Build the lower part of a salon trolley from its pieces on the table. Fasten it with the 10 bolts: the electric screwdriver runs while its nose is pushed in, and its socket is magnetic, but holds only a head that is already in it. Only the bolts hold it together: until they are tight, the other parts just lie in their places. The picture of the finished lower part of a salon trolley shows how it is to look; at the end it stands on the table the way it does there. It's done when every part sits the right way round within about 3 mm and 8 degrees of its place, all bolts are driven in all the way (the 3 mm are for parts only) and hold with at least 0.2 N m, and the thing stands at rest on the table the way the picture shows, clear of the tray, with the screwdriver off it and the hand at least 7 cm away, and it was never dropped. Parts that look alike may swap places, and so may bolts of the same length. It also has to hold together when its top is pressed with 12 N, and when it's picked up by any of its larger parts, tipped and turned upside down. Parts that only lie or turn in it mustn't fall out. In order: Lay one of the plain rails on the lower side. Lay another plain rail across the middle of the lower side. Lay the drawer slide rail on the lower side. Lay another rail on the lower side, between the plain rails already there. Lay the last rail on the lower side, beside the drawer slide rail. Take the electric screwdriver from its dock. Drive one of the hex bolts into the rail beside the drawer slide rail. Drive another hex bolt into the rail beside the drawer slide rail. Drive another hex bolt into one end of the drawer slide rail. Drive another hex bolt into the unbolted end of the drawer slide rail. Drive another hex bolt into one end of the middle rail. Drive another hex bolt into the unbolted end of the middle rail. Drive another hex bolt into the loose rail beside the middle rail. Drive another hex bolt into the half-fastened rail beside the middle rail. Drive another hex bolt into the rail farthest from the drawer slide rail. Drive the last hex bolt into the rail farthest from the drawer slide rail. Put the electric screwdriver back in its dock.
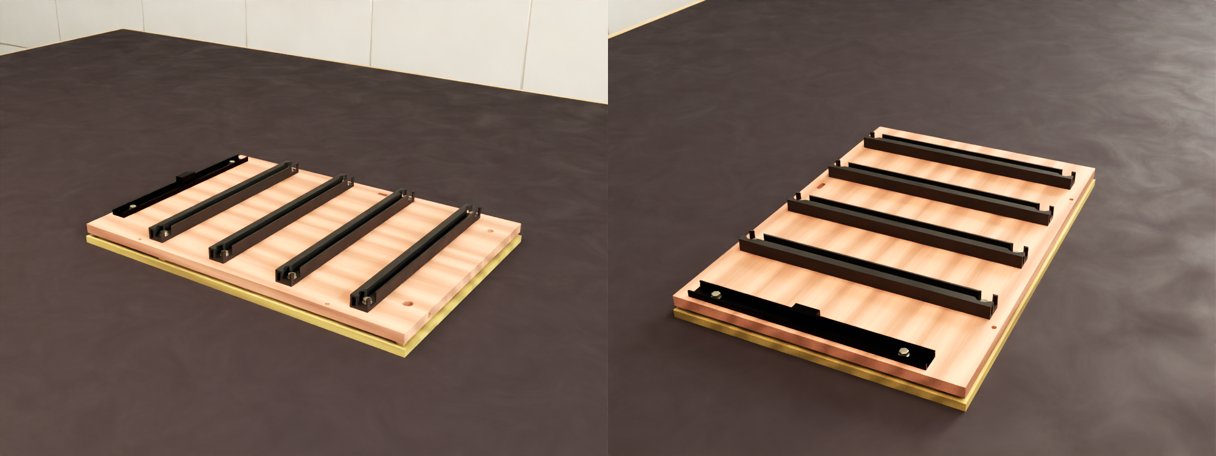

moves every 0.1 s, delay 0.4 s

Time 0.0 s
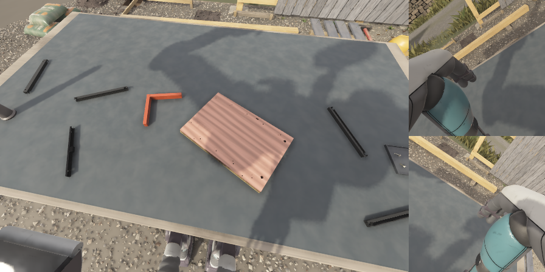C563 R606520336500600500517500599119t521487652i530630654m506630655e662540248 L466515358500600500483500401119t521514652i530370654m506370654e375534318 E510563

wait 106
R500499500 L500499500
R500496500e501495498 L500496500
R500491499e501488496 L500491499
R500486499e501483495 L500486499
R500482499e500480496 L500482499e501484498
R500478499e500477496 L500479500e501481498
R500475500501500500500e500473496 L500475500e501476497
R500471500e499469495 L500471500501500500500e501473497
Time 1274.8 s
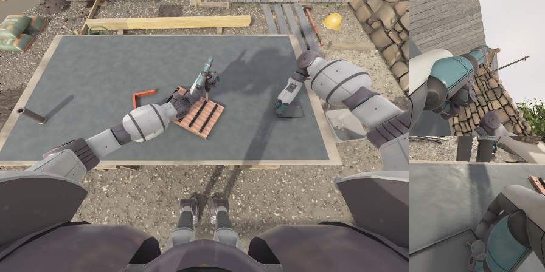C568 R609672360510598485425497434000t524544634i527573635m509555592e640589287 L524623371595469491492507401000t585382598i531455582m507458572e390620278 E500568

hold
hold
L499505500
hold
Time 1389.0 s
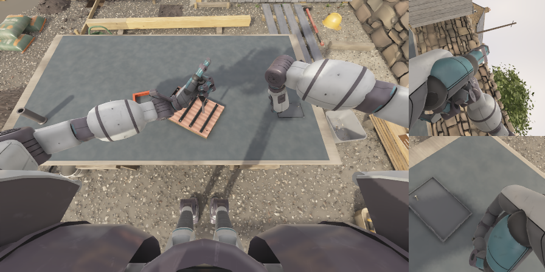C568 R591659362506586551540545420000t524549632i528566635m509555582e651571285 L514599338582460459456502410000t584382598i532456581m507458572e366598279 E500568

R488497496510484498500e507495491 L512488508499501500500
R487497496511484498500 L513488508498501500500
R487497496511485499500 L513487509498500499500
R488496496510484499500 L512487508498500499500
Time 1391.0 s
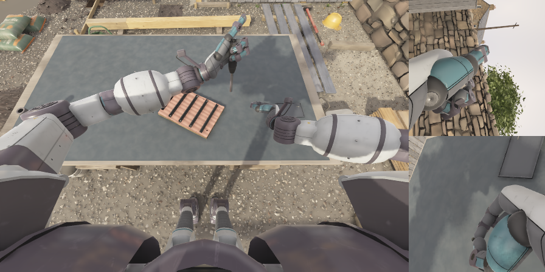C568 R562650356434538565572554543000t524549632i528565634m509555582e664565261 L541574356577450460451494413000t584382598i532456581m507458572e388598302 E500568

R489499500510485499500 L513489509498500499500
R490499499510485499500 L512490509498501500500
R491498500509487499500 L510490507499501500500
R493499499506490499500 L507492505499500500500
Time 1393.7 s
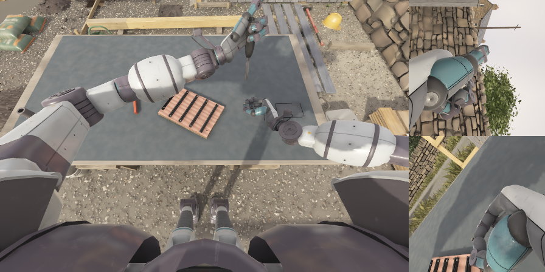C568 R549648353409525533540529587000t525550633i528565635m509555582e665567257 L553563365574445461449491415000t584382598i532456581m507458572e399596312 E500568

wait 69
Ri500498500
hold
Rt500503498
hold
hold
hold
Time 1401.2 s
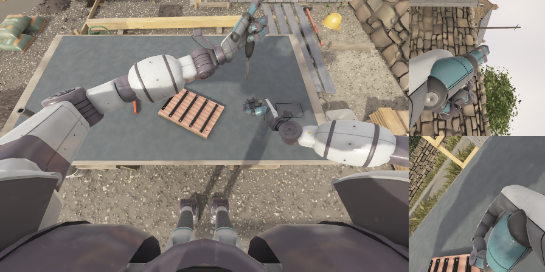C568 R549648353409525533540529587000t524549633i528565635m509555582e665567257 L553563365574445461449491415000t584382598i532456581m507458572e399596312 E500568

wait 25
L500502499500501500500
L500506496501502500500
L501513491502504499500
L501522486503506499500
L502531482503508499500i500498495
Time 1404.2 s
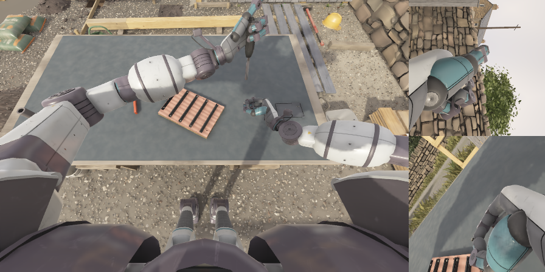C568 R549648353409525533540529587000t524549633i528565635m509555582e665567257 L553563365574445461448491415000t584382598i532456581m507458572e399596312 E500568

R500500500 L502535481504510498500
L503535481504509498500
L503532484504507499500
R500500500 L502526488503505499500
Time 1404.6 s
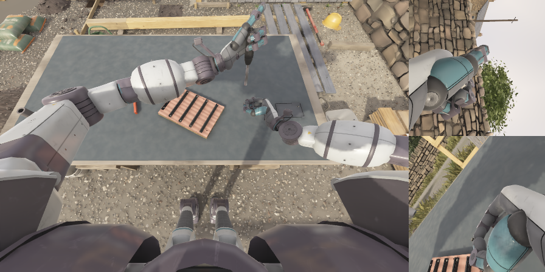C568 R549648353409525533540529587000t524549633i528565635m509555582e665567257 L553572359570445454442495419000t584382598i532456581m507458572e400595313 E500568

L501518493
L501513496
L501507498501501501500
L501504499
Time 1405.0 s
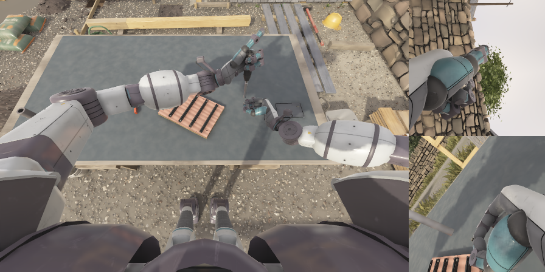C568 R549648353409525533540529587000t524549633i528565635m509555582e665567257 L554585352563445445434500425000t584382598i531456581m507458572e403597313 E500568

hold
hold
L500499500
hold
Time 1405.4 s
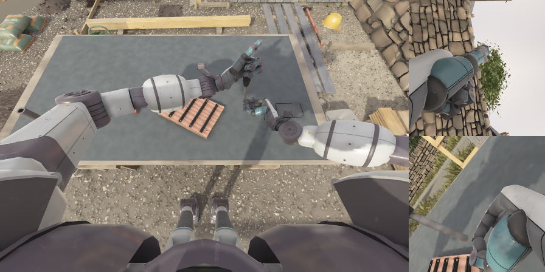C568 R549648353409525533540529587000t524549633i528565635m509555582e665568257 L554590351562446443433500426000t584382598i531456581m507458572e405599313 E500568

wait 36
Rt500504498
hold
hold
hold
hold
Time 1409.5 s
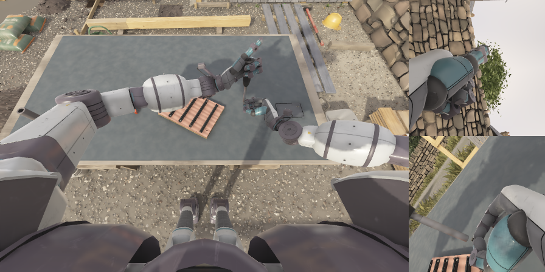C568 R549648353409525533540529587000t524549633i528565635m509555582e665568257 L554590351562446443433500426000t584382598i531456581m507458572e405598313 E500568

hold
L501501500
L502503499500499500500
L502504499
L501502499500499500500
R500499500 L500500500
L500501500
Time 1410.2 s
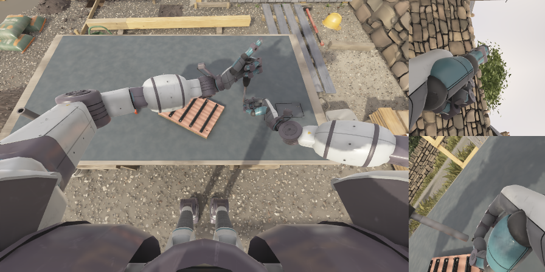C568 R549648353409525533540529587000t524550633i528565635m509555582e665568257 L554591351562446443433500426000t584382598i531456581m507458572e405599313 E500568

L500501500
L501501500
L501501500
L501501500
